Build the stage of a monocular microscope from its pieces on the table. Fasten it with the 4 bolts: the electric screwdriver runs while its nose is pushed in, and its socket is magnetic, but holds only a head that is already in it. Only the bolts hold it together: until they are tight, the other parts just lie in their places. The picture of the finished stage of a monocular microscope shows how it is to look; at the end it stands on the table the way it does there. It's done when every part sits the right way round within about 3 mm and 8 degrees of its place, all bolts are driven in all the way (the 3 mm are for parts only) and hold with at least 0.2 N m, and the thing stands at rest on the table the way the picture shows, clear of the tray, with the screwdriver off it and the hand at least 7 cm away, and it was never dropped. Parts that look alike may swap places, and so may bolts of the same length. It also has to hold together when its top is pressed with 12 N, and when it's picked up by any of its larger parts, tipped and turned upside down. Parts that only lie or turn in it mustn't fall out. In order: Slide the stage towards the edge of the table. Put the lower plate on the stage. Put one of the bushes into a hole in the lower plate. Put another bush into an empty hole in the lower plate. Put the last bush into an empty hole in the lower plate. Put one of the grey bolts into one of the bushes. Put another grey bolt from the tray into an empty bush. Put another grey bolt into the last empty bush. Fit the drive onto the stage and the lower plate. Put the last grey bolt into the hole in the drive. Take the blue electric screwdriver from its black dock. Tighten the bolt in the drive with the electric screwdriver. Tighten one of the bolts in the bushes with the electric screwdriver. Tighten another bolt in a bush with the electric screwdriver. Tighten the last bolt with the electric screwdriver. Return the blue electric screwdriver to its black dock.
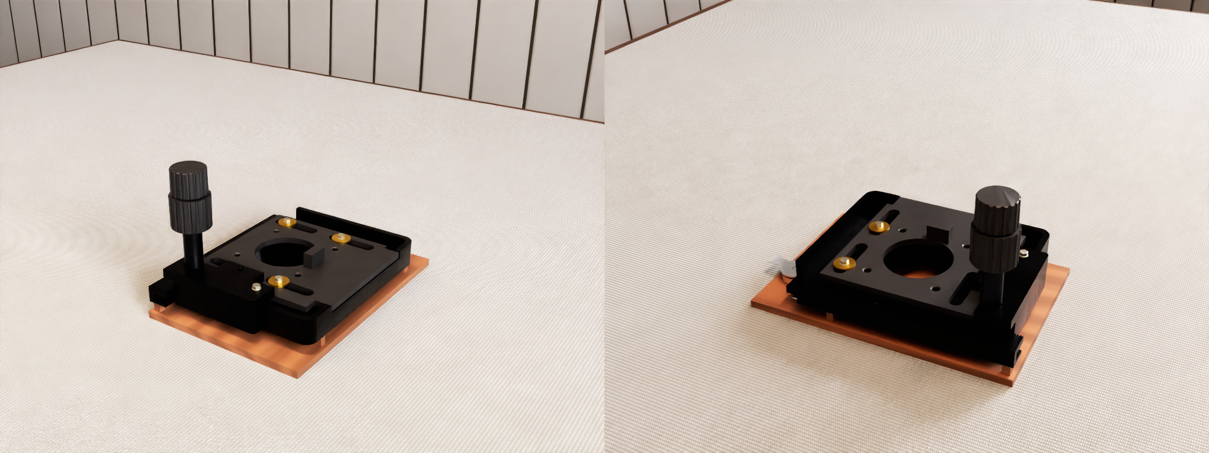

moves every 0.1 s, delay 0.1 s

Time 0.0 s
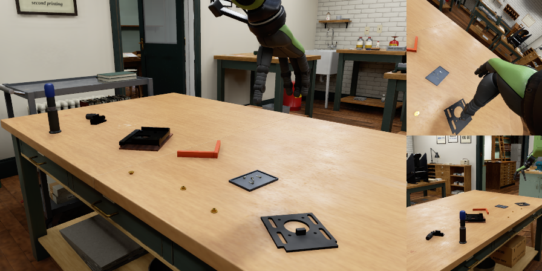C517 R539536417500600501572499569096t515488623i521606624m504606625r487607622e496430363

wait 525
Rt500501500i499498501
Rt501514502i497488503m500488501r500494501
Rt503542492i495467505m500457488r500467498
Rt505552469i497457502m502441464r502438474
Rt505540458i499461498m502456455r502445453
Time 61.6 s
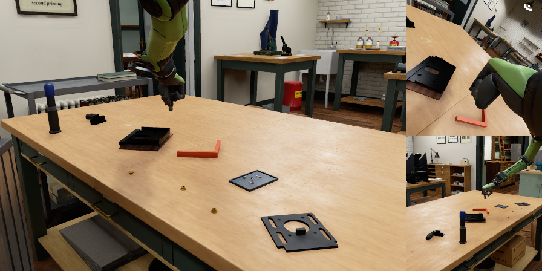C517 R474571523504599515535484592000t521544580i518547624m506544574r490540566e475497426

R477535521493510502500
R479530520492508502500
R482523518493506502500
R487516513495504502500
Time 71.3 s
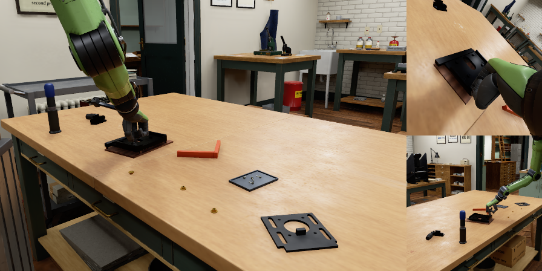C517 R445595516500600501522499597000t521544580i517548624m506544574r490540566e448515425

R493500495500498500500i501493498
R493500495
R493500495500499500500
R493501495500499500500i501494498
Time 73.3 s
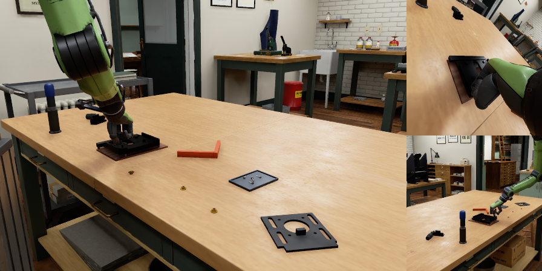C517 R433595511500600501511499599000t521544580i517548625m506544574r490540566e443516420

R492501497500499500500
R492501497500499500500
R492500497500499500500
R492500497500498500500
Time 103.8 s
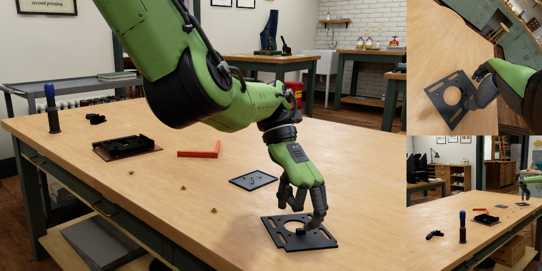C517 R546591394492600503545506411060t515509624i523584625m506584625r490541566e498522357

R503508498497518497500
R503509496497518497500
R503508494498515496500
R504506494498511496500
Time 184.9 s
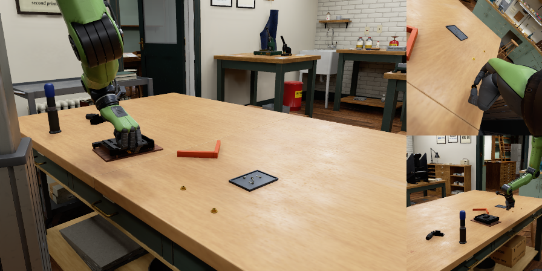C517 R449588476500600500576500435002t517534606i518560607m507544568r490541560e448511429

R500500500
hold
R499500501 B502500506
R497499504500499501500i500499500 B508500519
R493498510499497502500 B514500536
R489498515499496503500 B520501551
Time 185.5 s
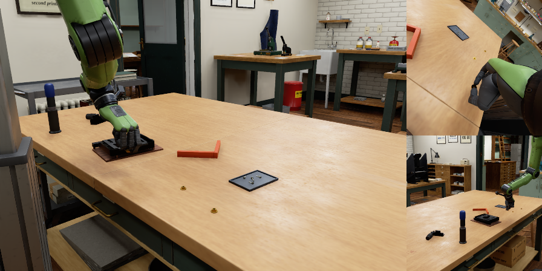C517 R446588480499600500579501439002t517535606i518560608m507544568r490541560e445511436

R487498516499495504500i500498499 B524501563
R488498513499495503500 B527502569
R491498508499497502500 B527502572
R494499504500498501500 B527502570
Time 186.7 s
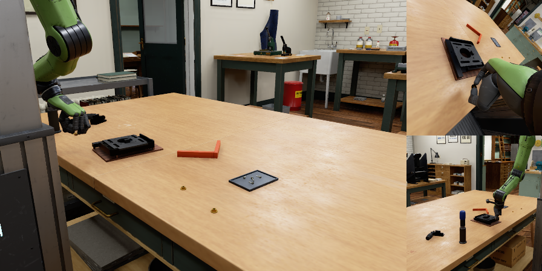C517 R400588517499600499597501475002t517535606i518560608m507544568r490541560e418511474

R502500499
R500500500500501499500
hold
hold
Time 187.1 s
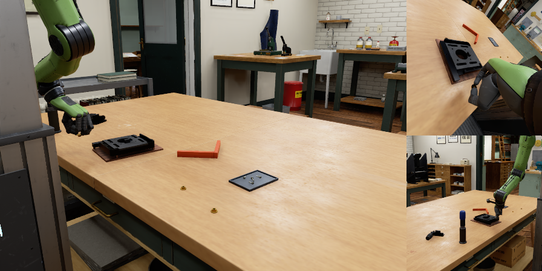C517 R400588517501600499596499473002t517535606i518560608m507544568r490541560e419511474

hold
R500500500
hold
hold
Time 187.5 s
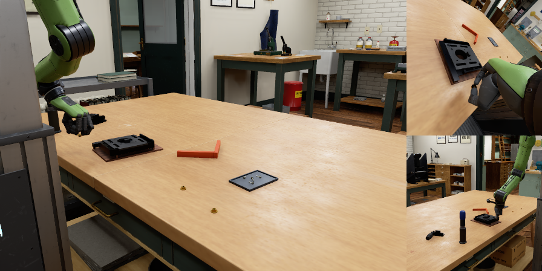C517 R400588517501600499596499473002t517535606i518560608m507544568r490541560e419511474

hold
hold
hold
hold
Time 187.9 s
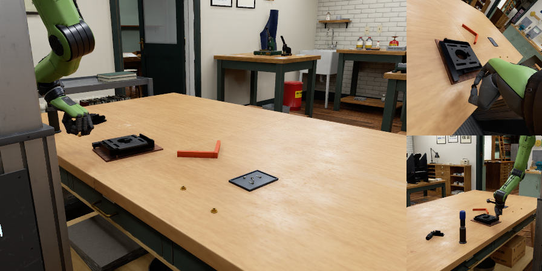C517 R400588517501600499596499473002t517535606i518560608m507544568r490541560e419511474

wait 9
Rt501502499
hold
hold
Rt500502499
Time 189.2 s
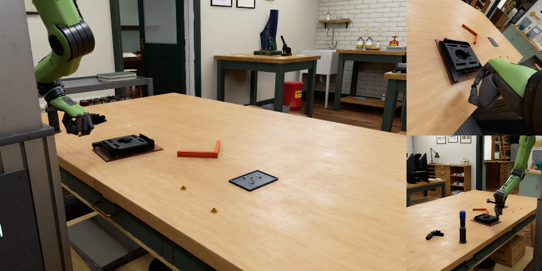C517 R400588517501600499596499473002t518535606i518560608m507544568r490541560e419511474

hold
hold
hold
hold
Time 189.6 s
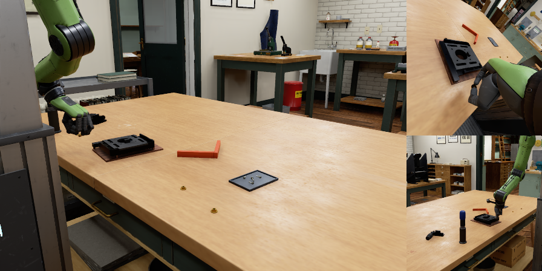C517 R400588517501600499596499473002t518535606i518560608m507544568r490541560e419511474

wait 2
R502500500500499500500
R508500501500496501500
R516499502501492501500
R526497505501488501500
R534495509501484500500
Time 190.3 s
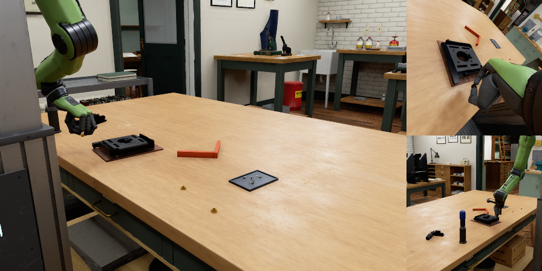C517 R405588518500600500598500481002t518535606i518560608m507544568r490541560e425508473

R540495516501482498500
R543497521501482497500
R542499522501482497500
R540501520501482498500
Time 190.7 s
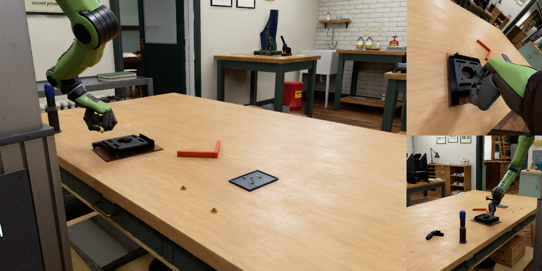C517 R422587525502600501600498507002t518535606i518560608m507544568r490541560e438500476

R538502515500482500500
R537504509500483501500
R540508504499484501500
R538512501499488501500
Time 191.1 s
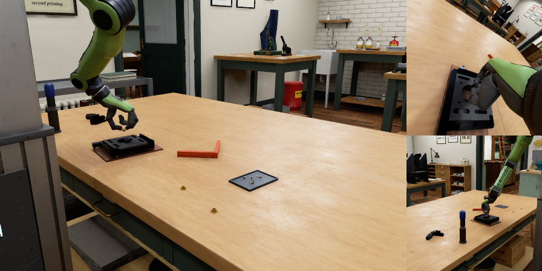C517 R438589531501600502595498532002t518535606i518560608m507544568r490541560e448491478

R526513498499495501500
R513511497500501501500
R504507498
R500504500500502500500
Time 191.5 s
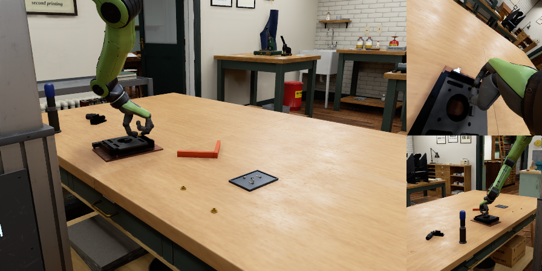C517 R448594530500600500593500538002t518535606i518560608m507544568r490541560e449490478

hold
R500500500
hold
hold
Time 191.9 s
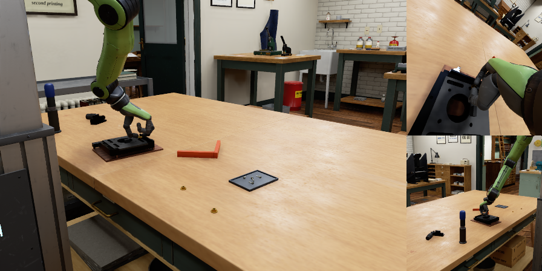C517 R448595530500600500593500537002t518535606i518560608m507544568r490541560e448491478

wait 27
R499500500499499500500
R498501500498498499500t499501499
R498502499497498499500
R499501499498498499500
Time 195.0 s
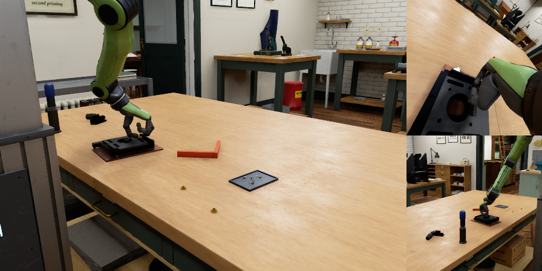C517 R448595530501600498592500539002t517535606i518560608m507544568r490541560e448492478

R499500500
hold
hold
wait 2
Rt501502500
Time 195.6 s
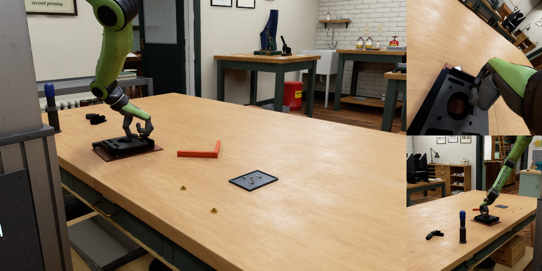C517 R448595530502600497592500540002t517534606i518559608m507544568r490541560e447492478

hold
hold
Ri500498499
hold
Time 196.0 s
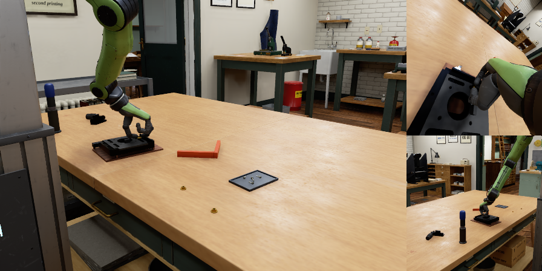C517 R448595530502600497592500540002t518535606i518559608m507544568r490541560e447492478

hold
hold
hold
hold
hold
Rt500502499
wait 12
R500500500
hold
R501501501
hold
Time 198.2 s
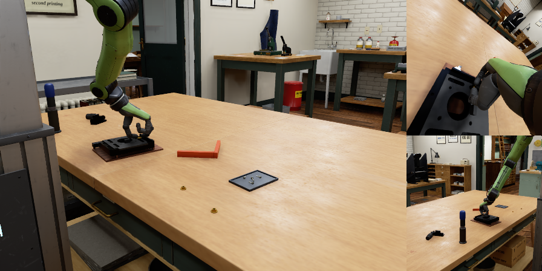C517 R448595530502600497592500540002t518535606i518559608m507544568r490541560e447492478

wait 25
R500499500
hold
R500499499
hold
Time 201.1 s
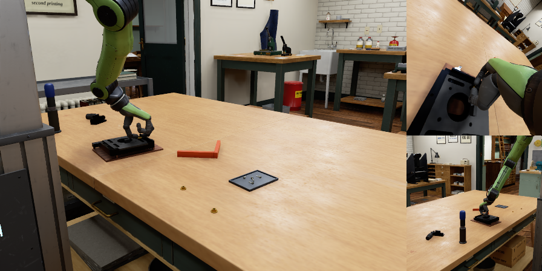C517 R448595530502600497592499540002t518535606i518559608m507544568r490541560e447492478

R499499500
hold
hold
R500500500
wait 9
Ri500498500
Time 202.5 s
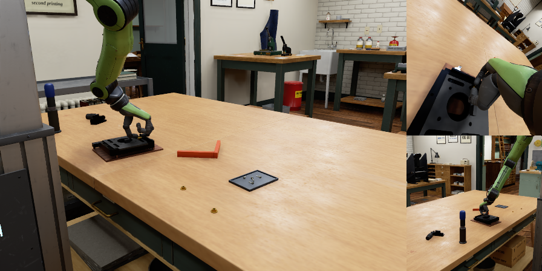C517 R448595530502600497592499540002t518535606i518559608m507544568r490541560e448492478

hold
hold
hold
Rt500503499
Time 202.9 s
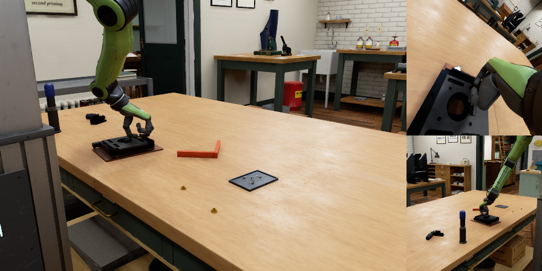C517 R448595530502600497592499540002t518535606i518559608m507544568r490541560e448492478

Ri501497499
hold
hold
hold
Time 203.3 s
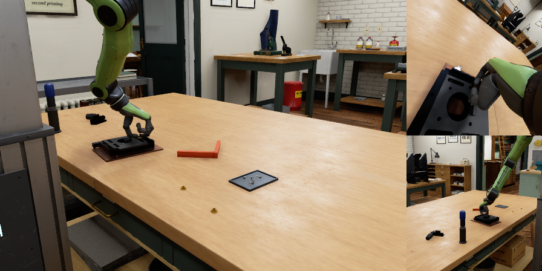C517 R448595530502600497592499540001t518535606i519559609m507544568r490541560e448492478

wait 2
R500501500
R500502500
R500502500500501500500
R500502500
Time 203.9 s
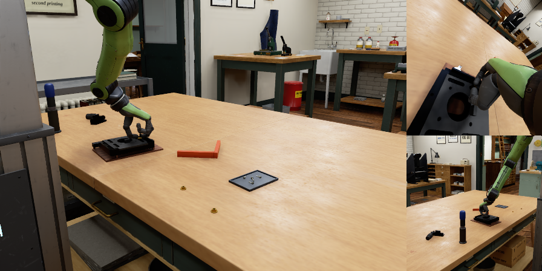C517 R448596530502600497592500540001t518535606i519559609m507544568r490541560e447492478

hold
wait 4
Rt500502499
hold
hold
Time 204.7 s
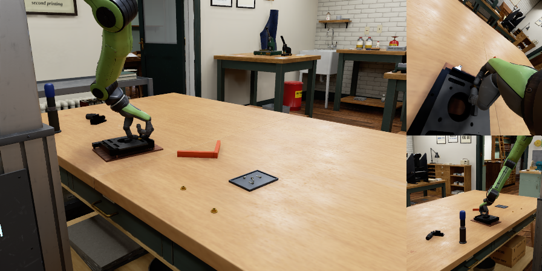C517 R448596530502600497592500539001t517535606i519559609m507544568r490541560e447492478

Ri500498498
hold
hold
hold
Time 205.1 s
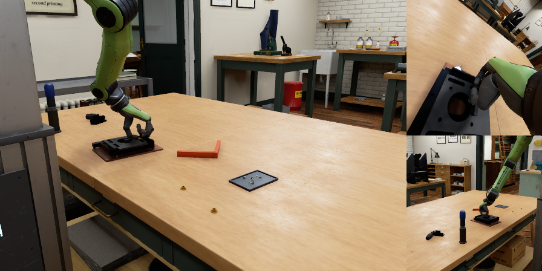C517 R448596530502600497592500539001t517535606i518559608m507544568r490541560e447492478

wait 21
Rt500501499i500499499m500500502r500500502
Rt500498500i500501500r500500504
Rt500497500i500502500r500499505
Ri500503500m500500502
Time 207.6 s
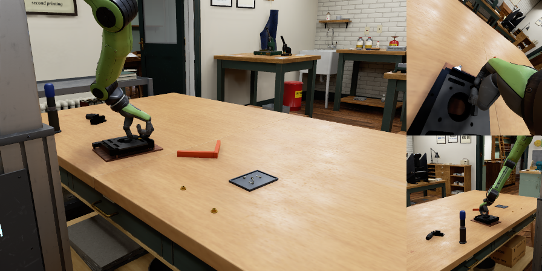C517 R448596530502600497592500539002t517534606i518559608m507544570r490541563e447492478

Rm500500502r500500502
Rt500497500i499503500m500500504
hold
hold
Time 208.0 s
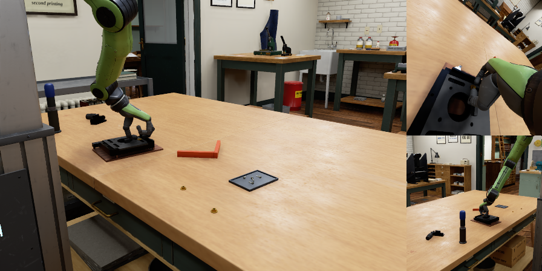C517 R448596530502600497592500539007t517531606i518563608m507544573r490540566e447492478

hold
Rt500498500i500502500
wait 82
R500498500
R500495500501499500500
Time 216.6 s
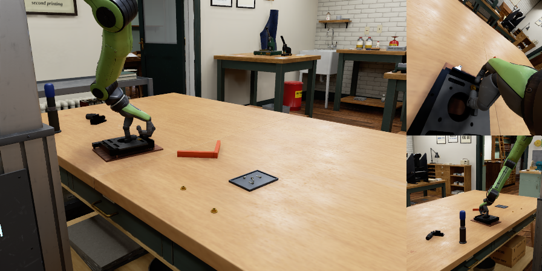C517 R448596530502600497592500539011t518528606i518566608m507544574r490540566e447492478

R500491501501498500500
R499487501501497500500t500499500i500501500
R499484500501495500500
R500483499500494500500
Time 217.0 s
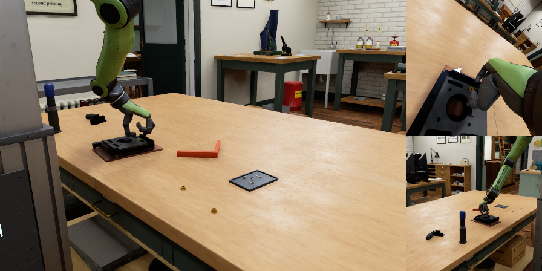C517 R448592531502600499591499542012t518528606i518566608m507544574r490540566e451488478

R501486499500495499500
R500491499500496500500
R500495500
hold
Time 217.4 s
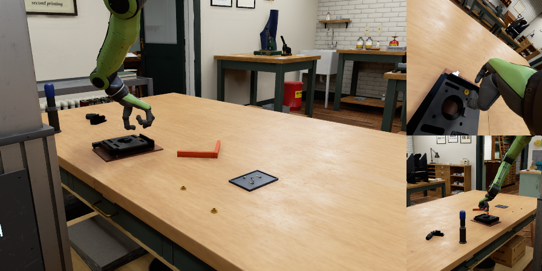C517 R448586530502600499587499548013t518527606i518567608m507544574r490540566e455483479

hold
hold
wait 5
R501500498 B495500495
R504500496500501500500 B485500486
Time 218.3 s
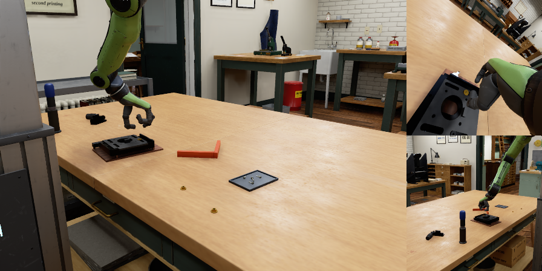C517 R448586530502600499587499549013t518527606i518567608m507544574r490540566e455483478

R511500491500503500500 B473501474
R517500485501504500500 B463501464
R519500483501504500500 B455502456
R515500486501504500500 B447502449
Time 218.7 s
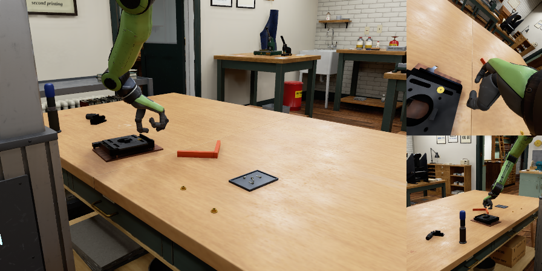C517 R469586511502600499593498537013t518527606i518567608m507544574r490540566e472481457

R512500488501504500500 B440503443
R509500489501503500500 B435504439
R509500489500502499500 B432504436
R506500491 B431504437
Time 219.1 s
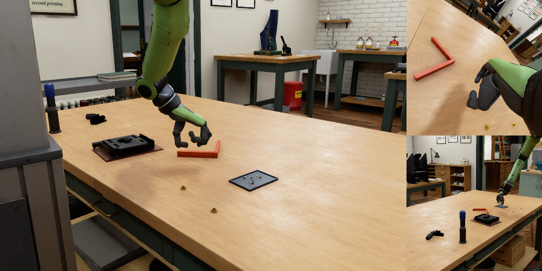C517 R503587468503600499599497516013t518527606i518567608m507544574r490540566e494480417

R501499496500501500500 B432504437
R499499499 B435504438
R497499503500500500500 B439504443
R496499506500499500500 B445503449
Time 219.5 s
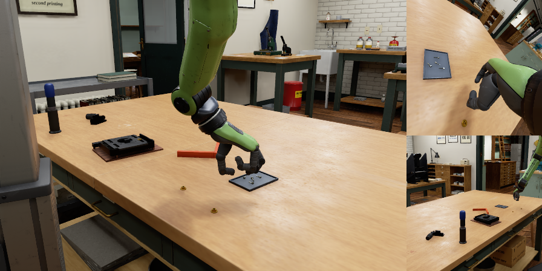C517 R528587418503600499600497496013t518527606i518567608m507544574r490540566e508480373

R495499510500498500500 B452502457
R494499515499497500500 B461502464
R493499517499497500500 B471501473
R493499518499497500500 B482501484
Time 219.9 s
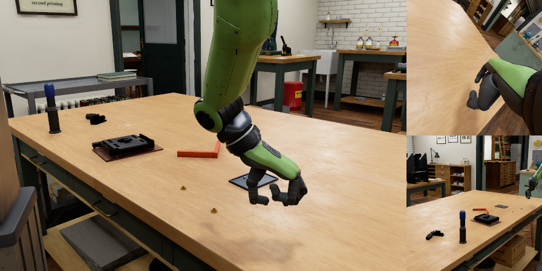C517 R537587389502600499599498487013t518527606i518567608m507544574r490540566e513481347

R492499522499496501500 B492501494
R493499521499496501500
R495499516499497501500
R497500509500498500500
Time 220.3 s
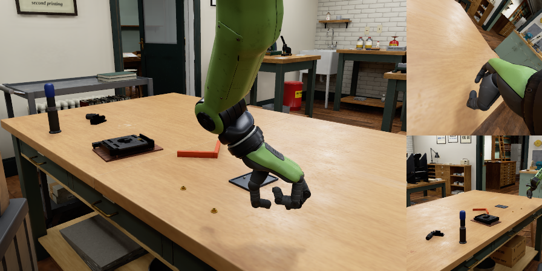C517 R536586392501600498600498491013t518527606i518567608m507544574r490540566e513483346

R499500502
hold
hold
hold
